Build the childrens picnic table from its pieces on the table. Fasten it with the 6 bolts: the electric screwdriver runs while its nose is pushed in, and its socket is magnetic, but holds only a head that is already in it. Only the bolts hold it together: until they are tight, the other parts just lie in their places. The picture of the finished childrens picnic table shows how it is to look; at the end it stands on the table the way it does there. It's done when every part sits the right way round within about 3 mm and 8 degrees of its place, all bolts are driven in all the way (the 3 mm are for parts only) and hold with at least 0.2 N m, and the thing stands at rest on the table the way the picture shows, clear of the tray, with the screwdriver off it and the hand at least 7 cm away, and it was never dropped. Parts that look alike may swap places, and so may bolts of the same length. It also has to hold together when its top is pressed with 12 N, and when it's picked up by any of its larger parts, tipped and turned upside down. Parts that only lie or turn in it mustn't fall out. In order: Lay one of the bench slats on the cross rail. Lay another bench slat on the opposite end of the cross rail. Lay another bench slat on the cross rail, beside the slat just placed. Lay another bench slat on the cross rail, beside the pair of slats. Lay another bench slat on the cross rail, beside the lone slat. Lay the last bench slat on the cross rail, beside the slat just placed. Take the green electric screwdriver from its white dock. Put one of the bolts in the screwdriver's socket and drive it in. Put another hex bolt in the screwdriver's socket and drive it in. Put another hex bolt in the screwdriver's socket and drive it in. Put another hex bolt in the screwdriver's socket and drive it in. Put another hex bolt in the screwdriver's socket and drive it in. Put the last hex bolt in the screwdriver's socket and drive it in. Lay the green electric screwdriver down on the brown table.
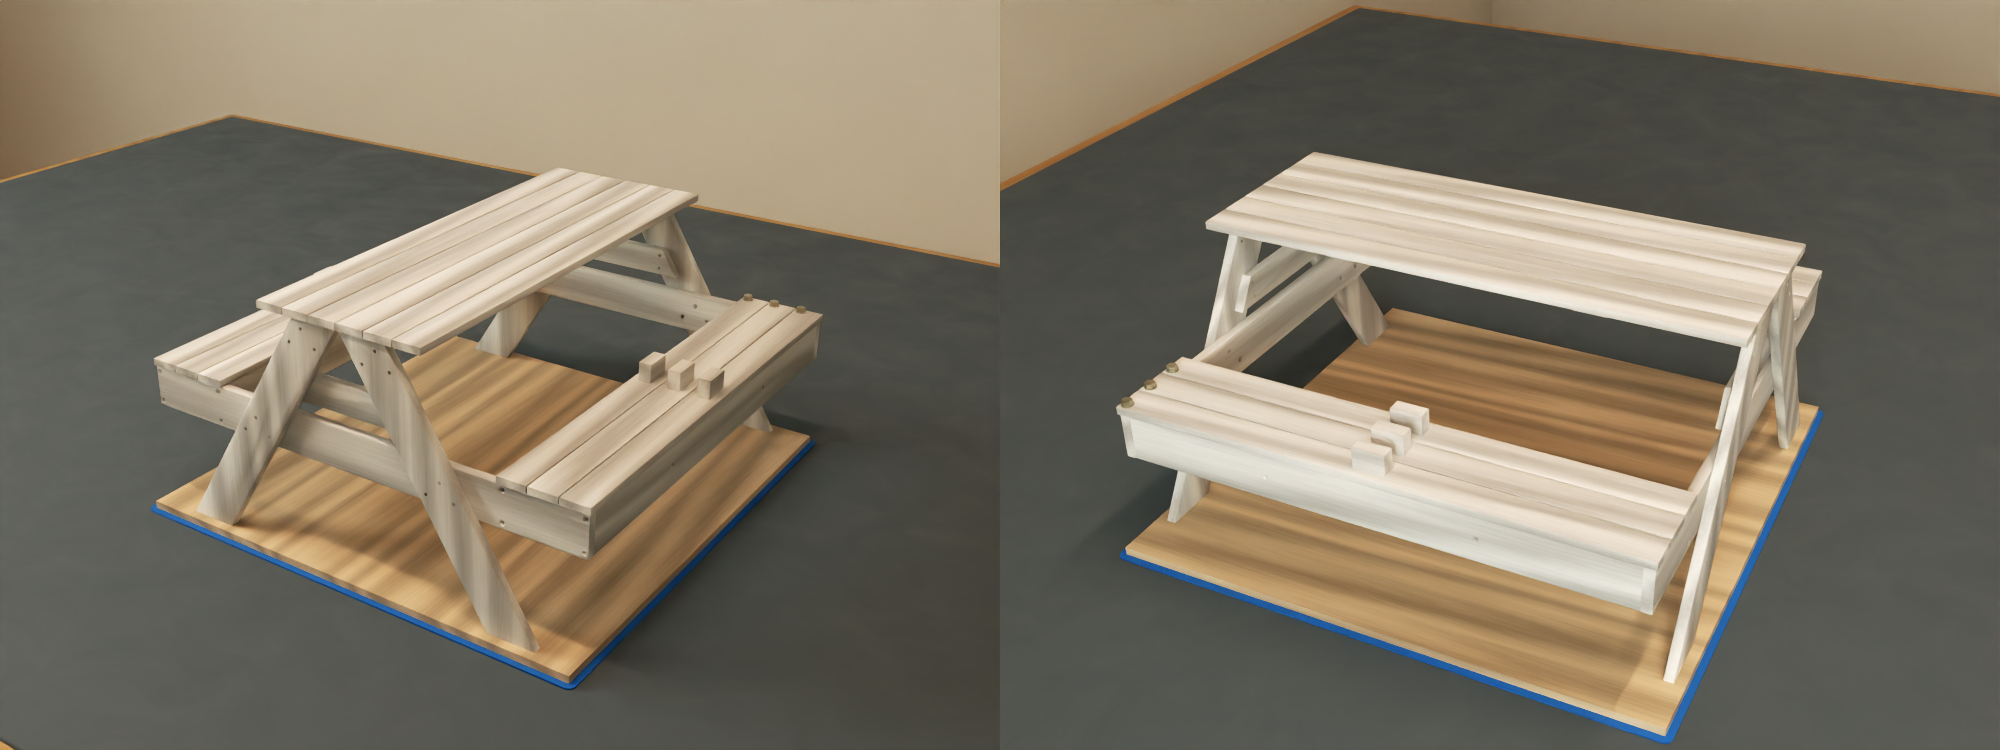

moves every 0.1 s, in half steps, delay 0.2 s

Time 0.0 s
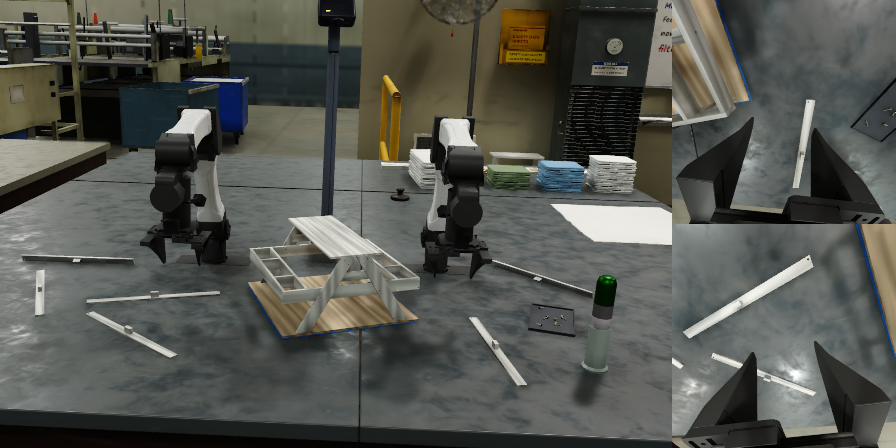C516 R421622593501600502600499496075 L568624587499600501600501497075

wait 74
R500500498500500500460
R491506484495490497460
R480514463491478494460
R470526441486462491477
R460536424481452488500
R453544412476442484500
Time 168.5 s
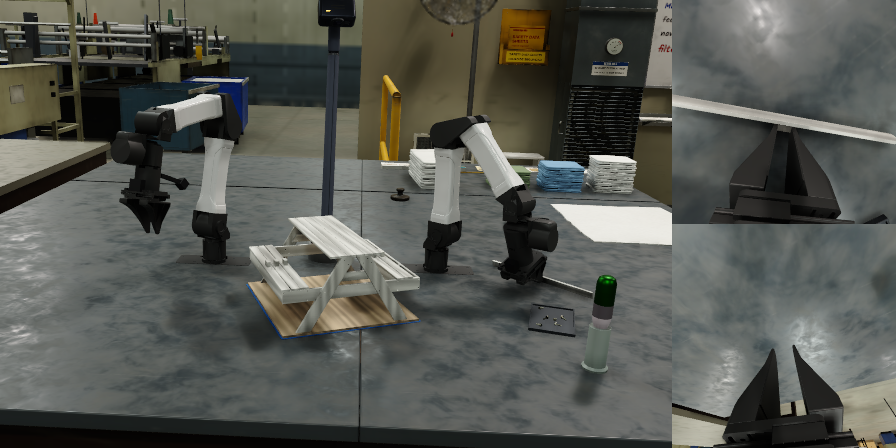C516 R397615625496597476595496470023 L637647653529592525566500424017

L503484495472486524500
L505486493474484522500
L503490493476480521500
L503494495476478521500
L502496498476476521500
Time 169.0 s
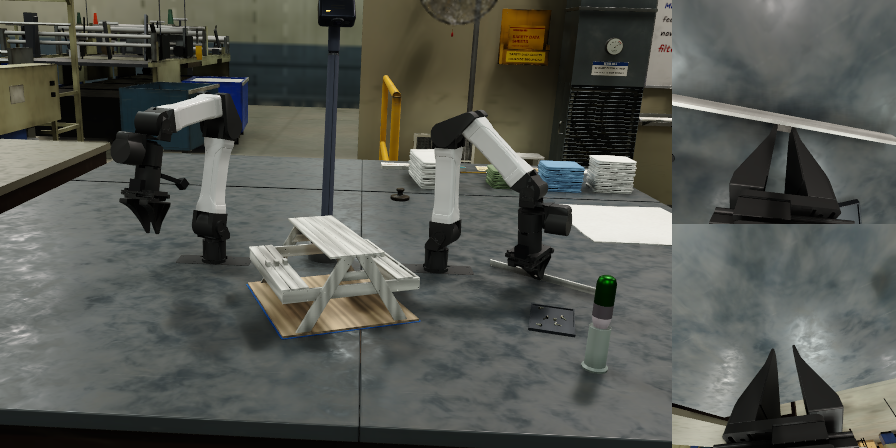C516 R397615625496597476595496470023 L637645652509599508574499433017

L500496500475476519500
L502496498475476517500
L502494498475474515500
L504496497475474515500
L504496499474474513500
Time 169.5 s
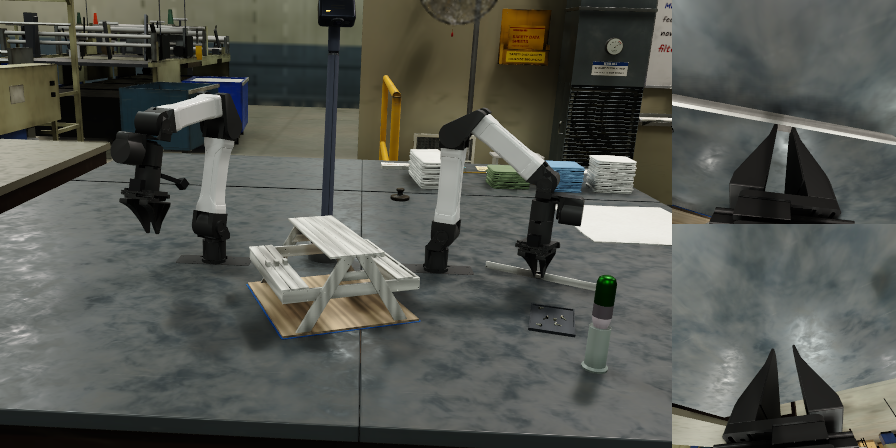C516 R397615625496597476595496470023 L637644652493599486586499450017

L504498499474474513500
L502496498472474512500
L502498498472476512500
L502498498470476512500
L498502498470480512500
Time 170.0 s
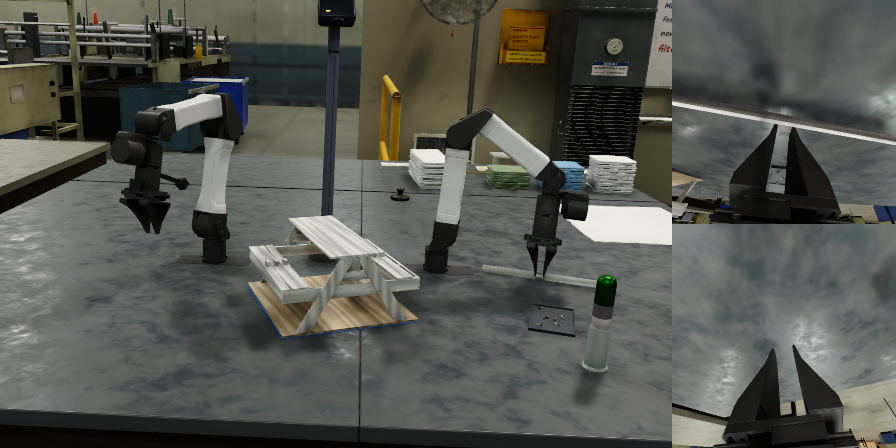C516 R397615625496597476595496470023 L638644652489592463595498468017

L496504499467482511500
L494504499465486509500
L490506500466488511500
L492508500469492510500
L492506500475496507500
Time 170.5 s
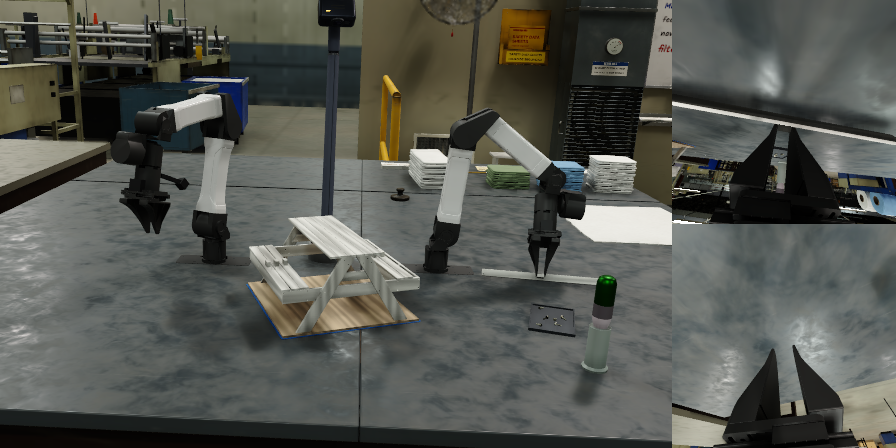C516 R397615625496597476595496470023 L638644652490580441598498481017

L494504499485498505500
L493504497493498504514
L493504497497500505507
hold
hold
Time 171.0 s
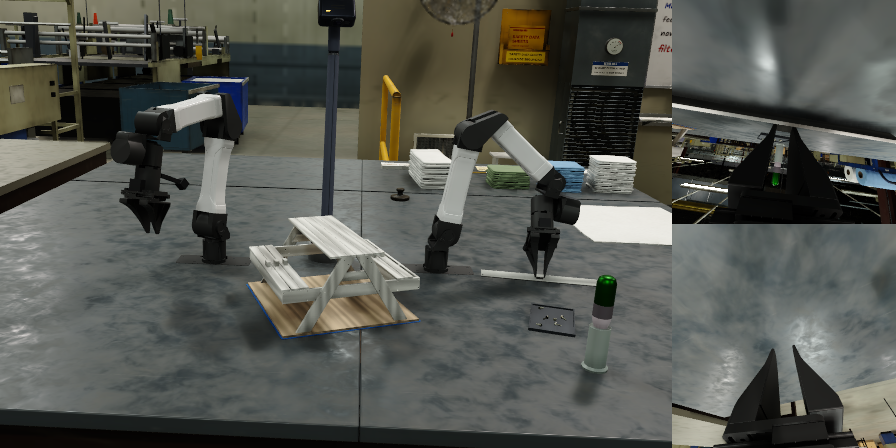C516 R397615625496597476595496470023 L638644652490572431599498484031

L498500498496500503506
hold
hold
L500500498498500500500
hold
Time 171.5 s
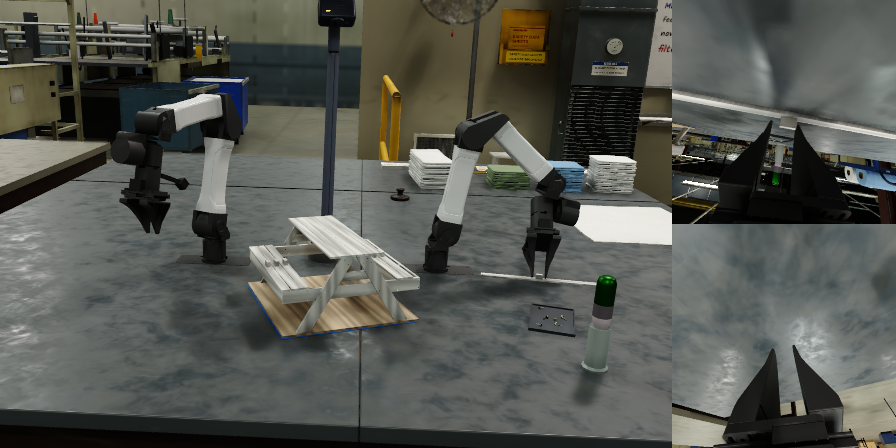C516 R397615625496597476595496470023 L638644652489571431599500484030

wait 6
L500498500
L504484501500500500500
L511470502505500497500
L519464504517500492500
L520468510529500490500
L505478513533500491500
L493486518531498494500
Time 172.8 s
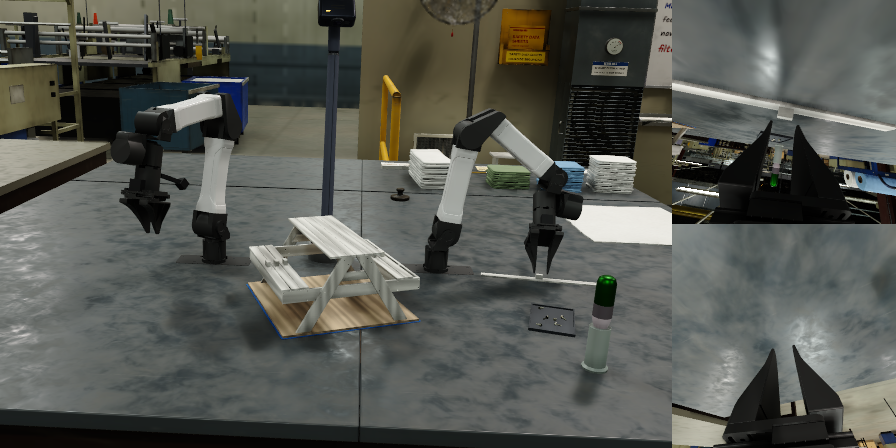C516 R397615625496597476595496470023 L639640653490578438599499484030

L494494511525498493500
L497502505519498494500
hold
hold
hold
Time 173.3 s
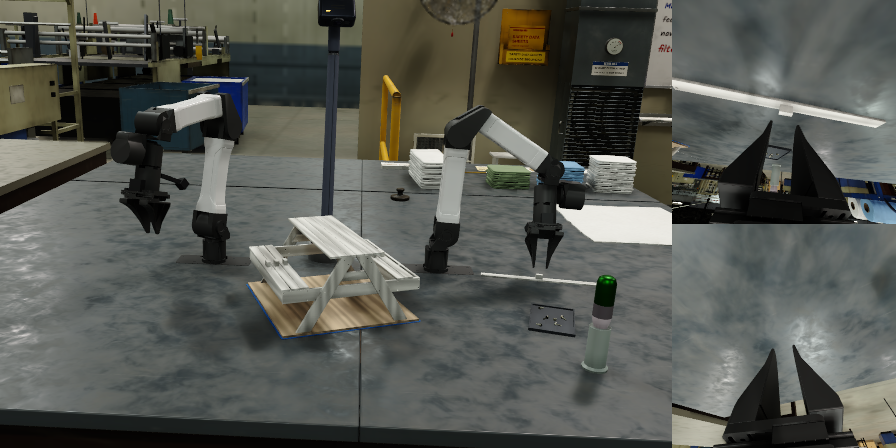C516 R397615625496597476595496470023 L639639655494588453599498484030

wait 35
L500502502
L501512504504500499500
L501520506502502500500
L501528504
L500534500502504502500
L497534496503502504500
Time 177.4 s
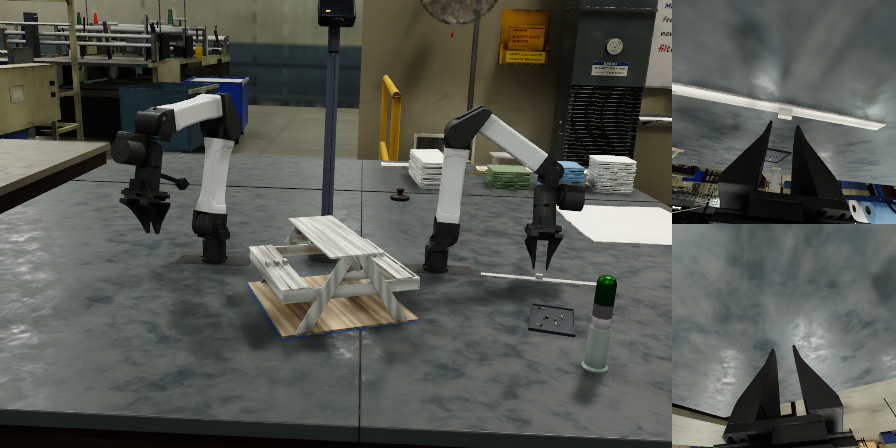C516 R397615625496597476595496470023 L639641655494588453599497484030

L495528495501500504500
L495518495
L497512496
hold
L496510499500500502495
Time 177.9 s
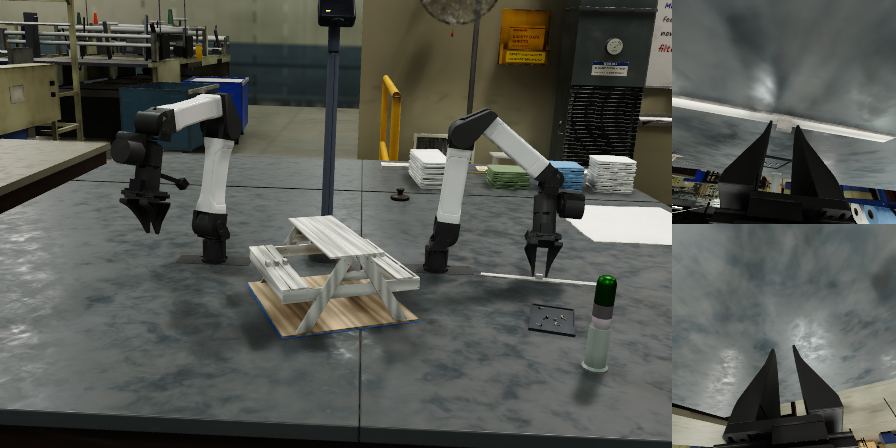C516 R397615625496597476595496470023 L639645654493588453599498483030

L496508499
L496508499500500502495
hold
L498508498500500502495
hold
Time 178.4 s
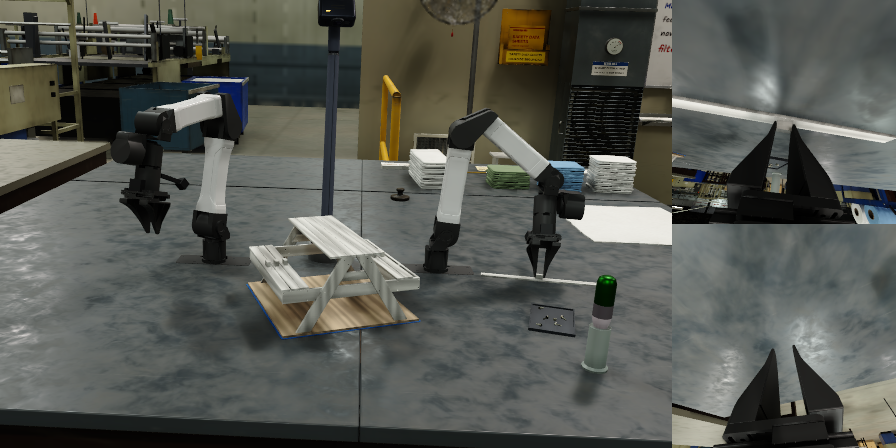C516 R397615625496597476595496470023 L639645654493588453598498483020

L498506498500500502495
hold
L498508498500500502495
hold
hold
L498506498
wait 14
L498504498
L498488490
L498468478500504500500
L493454456501510496500
L483446436500514492500
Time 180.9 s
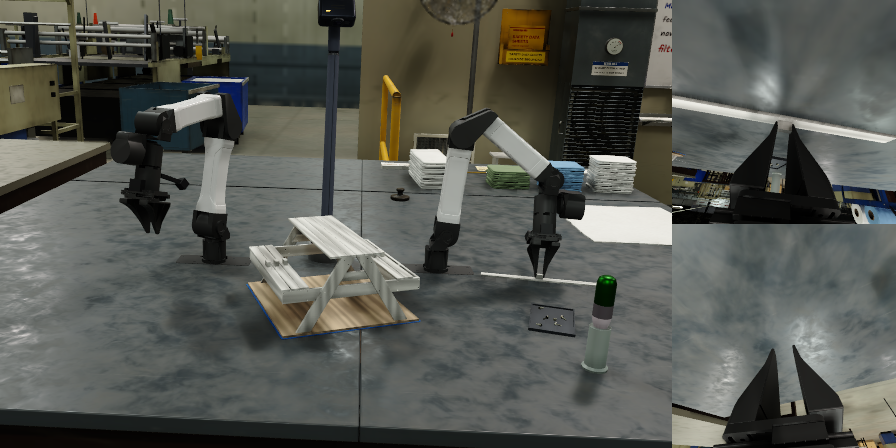C516 R397615625496597476595496470023 L638644653491588454598500482017

L460452426500518490500
L436464429500520492500
L410476439504524497500
L394488452504524501500
L385494468507524503500
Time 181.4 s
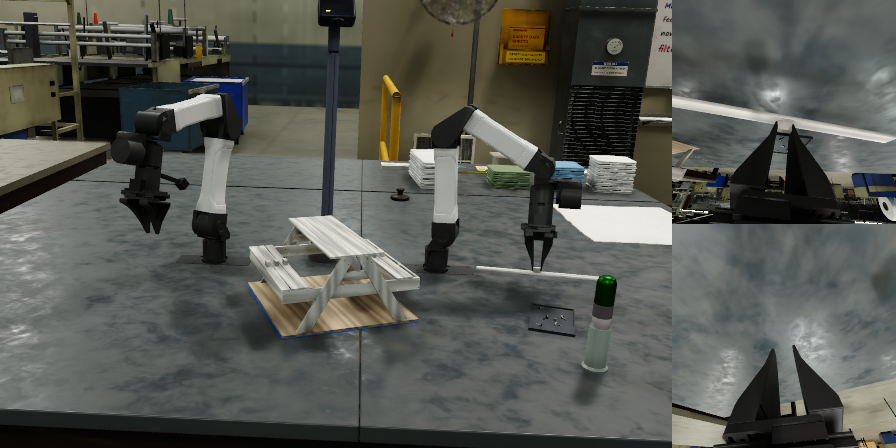C516 R397615625496597476595496470023 L627635636489588455594494465017

L382496481507524503500
L382494492509528502500
L380494500509530502500
L383492508511532502500
L384488512510534500500
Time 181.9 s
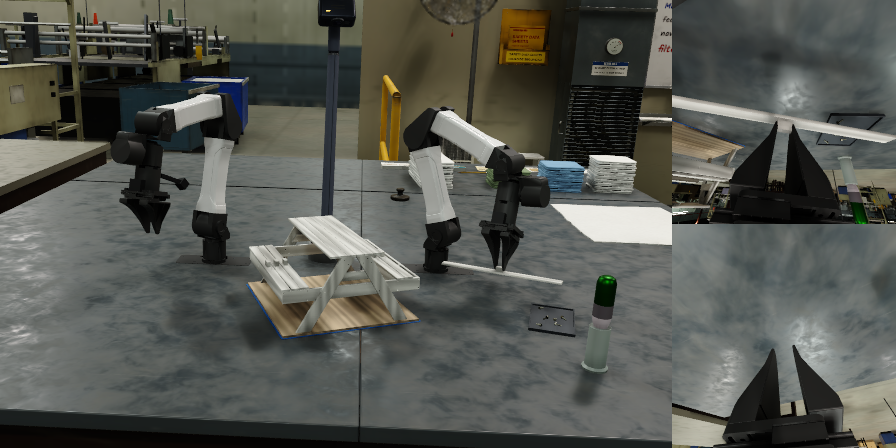C516 R397615625496597476595496470023 L599633629478590461583496444017

L387476505508536498500
L389466498506538499500
L396460491506536499500
L400452480502534500500
L400454470498530502500
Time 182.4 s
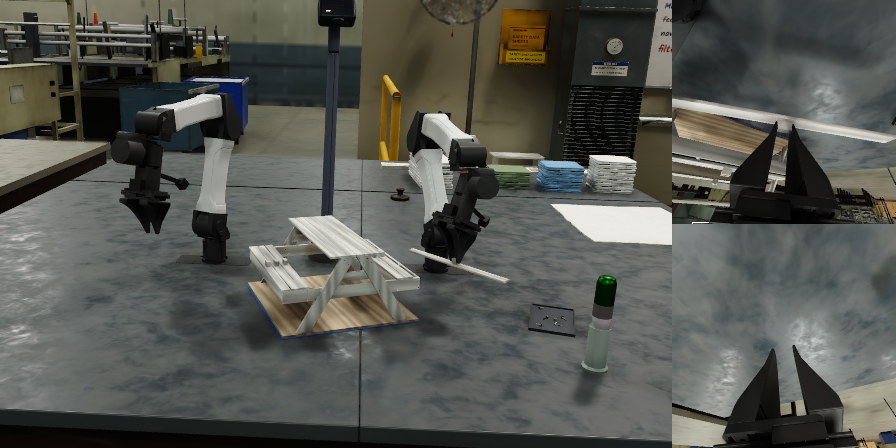C516 R397615625496597476595496470023 L569626628466591475558500419017

L397460468496526503500
L400468470497522505500
L407474472495518505500
L418482476495516505500
L433492481497512505500
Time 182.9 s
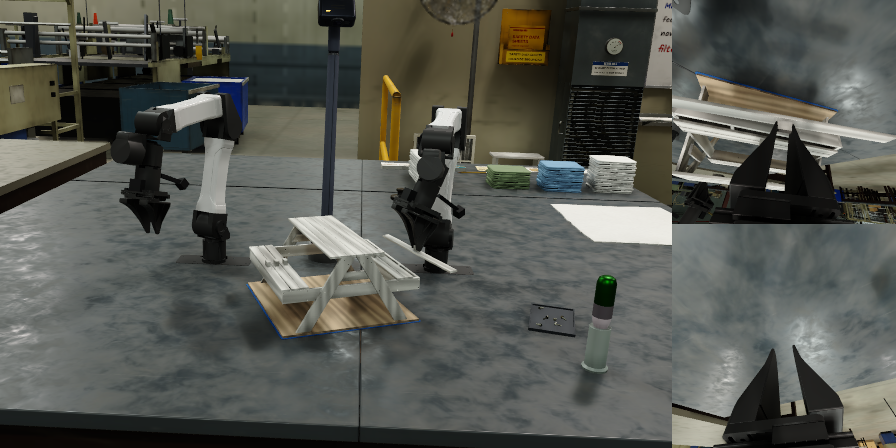C516 R397615625496597476595496470023 L548619623459589482541501409017

L451506490
L468516494500504500500
L481516498
L494514499
hold
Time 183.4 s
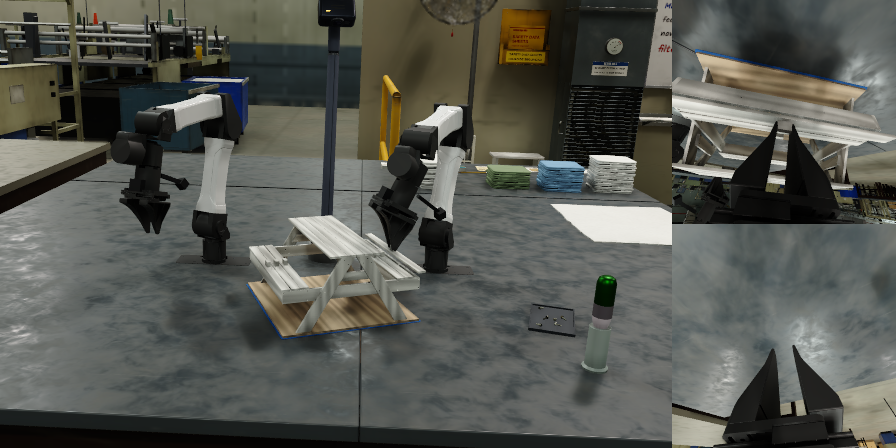C516 R397615625496597476595496470023 L537620622455588485535501406017

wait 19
L498510500500498500500
L496512501
L494514501
L494510499
L496508499
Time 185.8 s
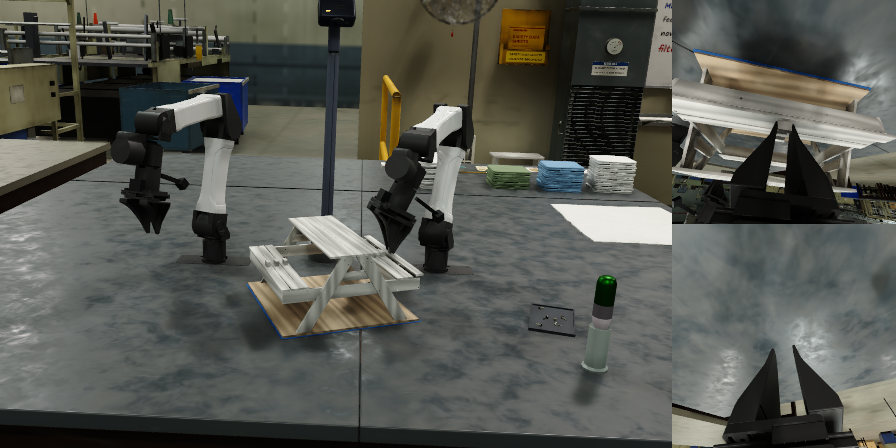C516 R397615625496597476595496470023 L536621622455588485535502406017

L498506498
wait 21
L502506500502500498500
hold
L502506500502500498515
L500504500502500498506
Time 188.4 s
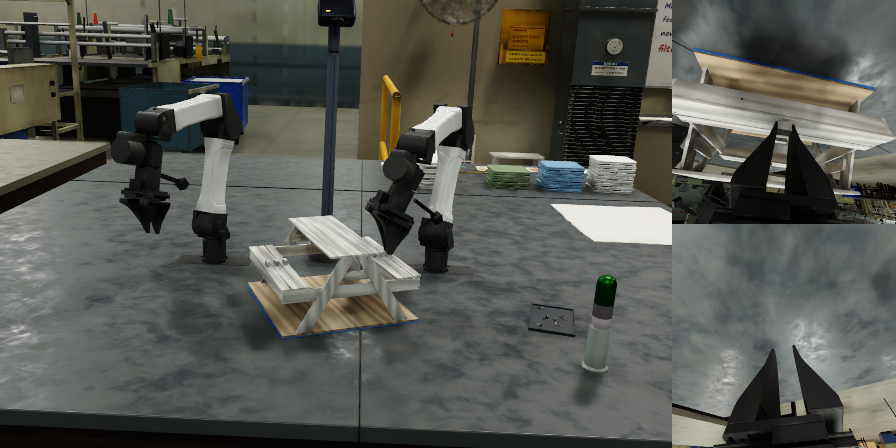C516 R397615625496597476595496470023 L535621622455588485535502406017

L500504500502500498495
L502502498500500500496
L500500498
hold
L500498500
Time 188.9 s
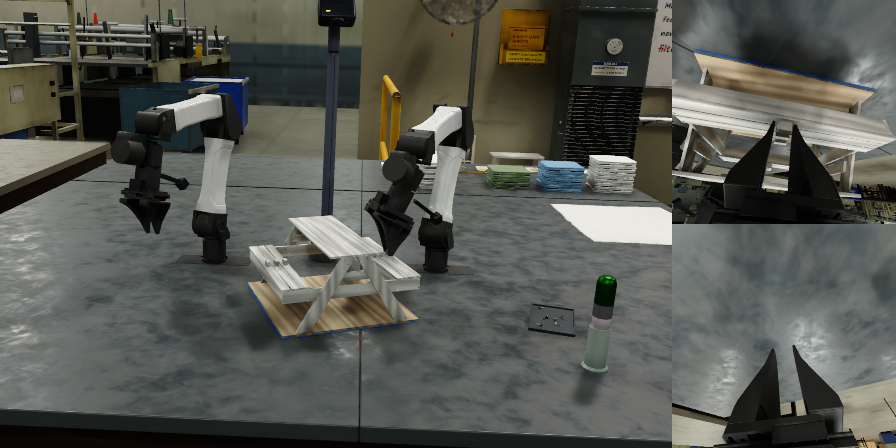C516 R397615625496597475595496470023 L535622622455588485535502406024

L500494500496500501500
L500488500495500503500
L500484500493500504500
L500482500493500504500
L500482500493500504500
L500480500491500504500
L500476500489500504500
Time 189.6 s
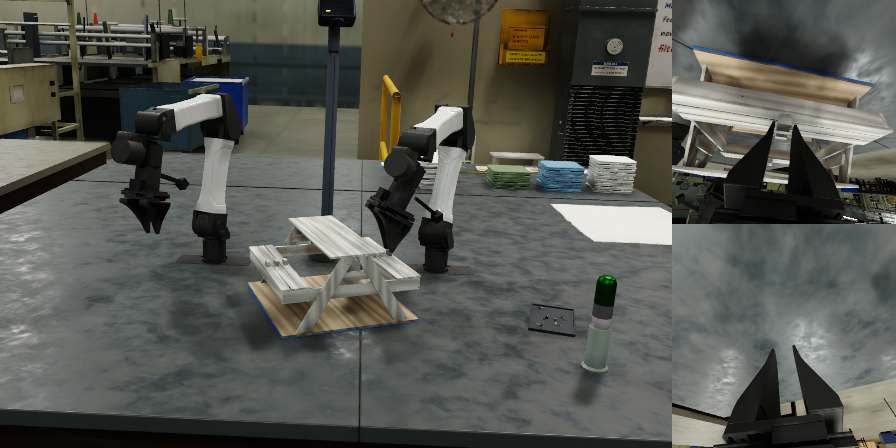C516 R397615625496597475595496470023 L535619622453587482534499406024

L500476500489500506500
L500480500491500504500
L500484500493500504500
L502488500
hold
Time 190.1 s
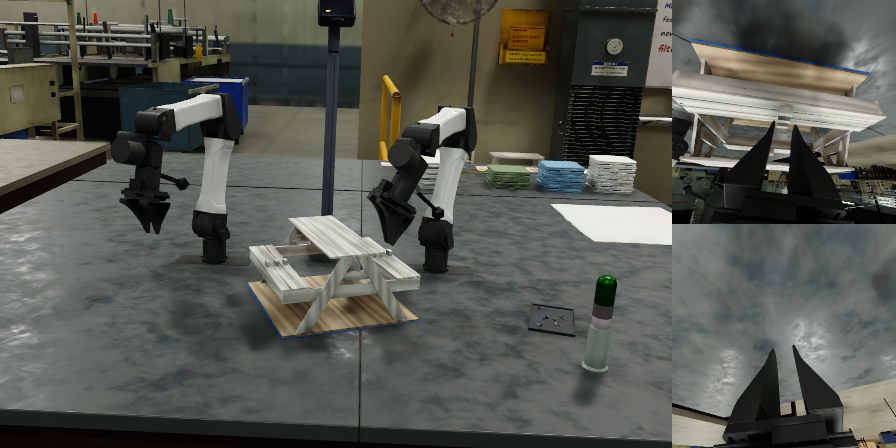C516 R397615625496597475595496470023 L535615622450583477535494406024

hold
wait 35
L500494500498498500540
L506484491498494500540
L516470478496488501539
L532466459494476501500
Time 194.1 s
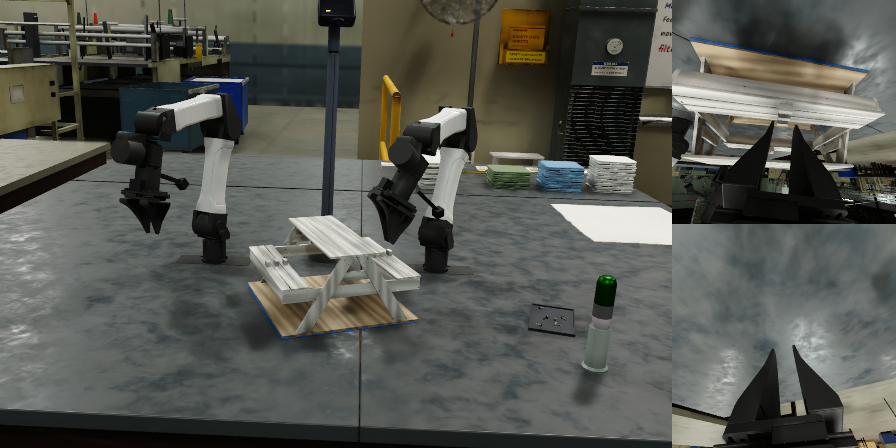C516 R397615625496597475595496470023 L536615622450583476535494407047

L553476440492462502500
L574496432492452502500
L585508427490448502500
L593514428490446502500
L599522435494446501500
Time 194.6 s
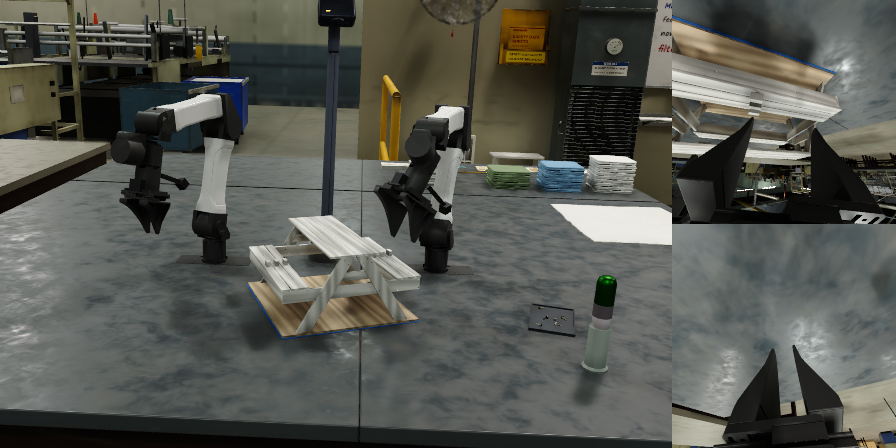C516 R397615625496597475595496470023 L549610609459580456562489422075

L601522436495448503500
L601518434493450506500
L600508430489452506500
L597500427489452506500
L596494423487454507500
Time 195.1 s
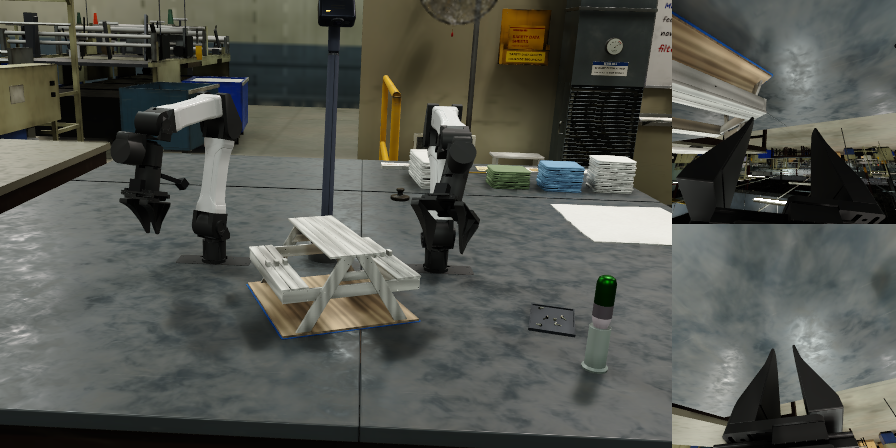C516 R397615625496597475595496470023 L570612594476575438586487451075

L595488417487456507500
L597486417485454507500
L597486417485452507500
L598490421485450507500
L601492424483450508500
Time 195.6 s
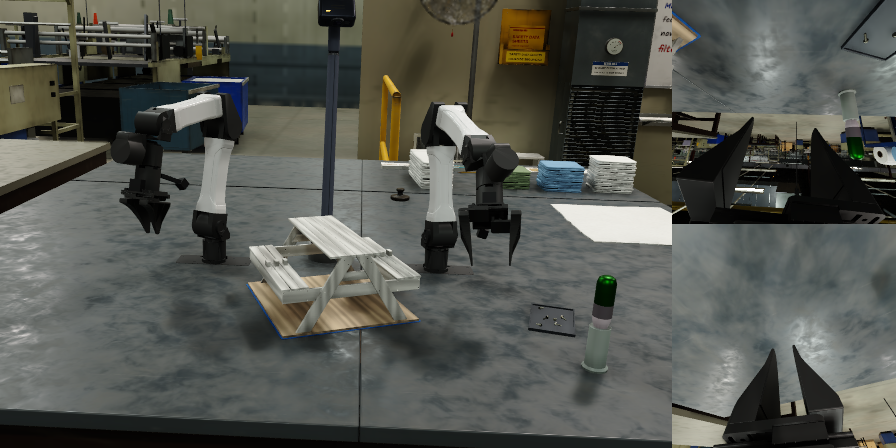C516 R397615625496597475595496470023 L593612574498568426599491490075

L597496435483452506500
L591498445485456505500
L580500453486462503500
L571500459486468503500
L556502466490476502500
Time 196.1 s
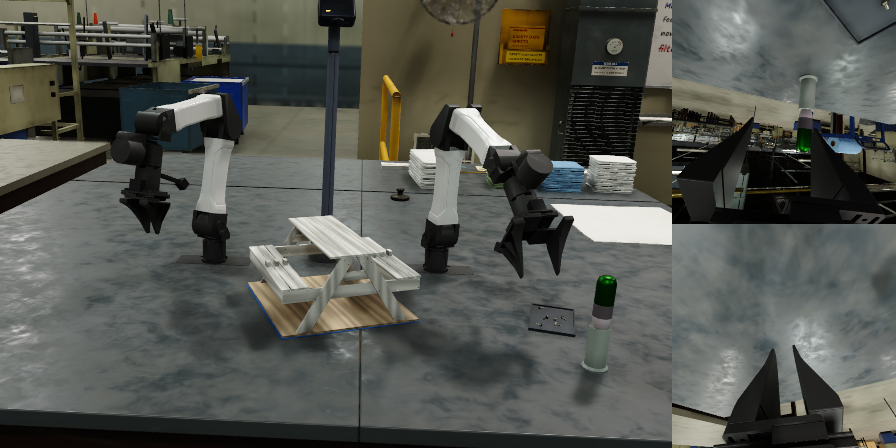C516 R397615625496597475595496470023 L612612561520560423597497524075

L545502470492482502500
L529500480
L518498488496494499500
L513496491
hold
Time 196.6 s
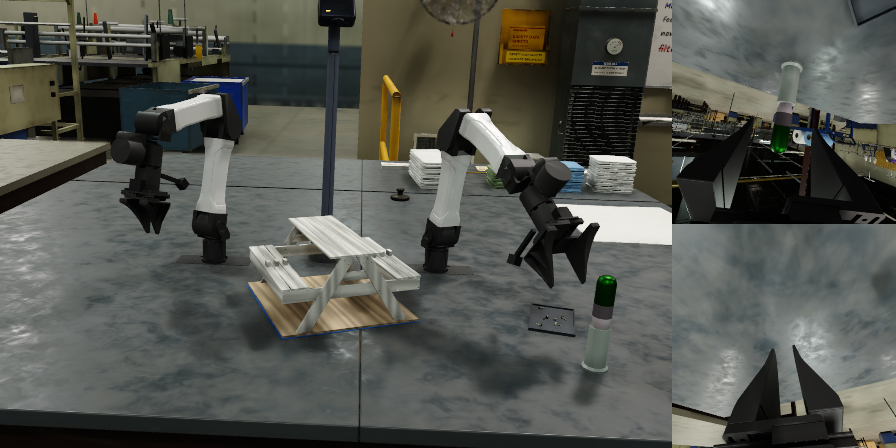C516 R397615625496597475595496470023 L621614556530557423593500537075

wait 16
L515502485491496496500
L521508471480496492500
L526522460469496486500
L528538456462498485500
L529546453462498485500
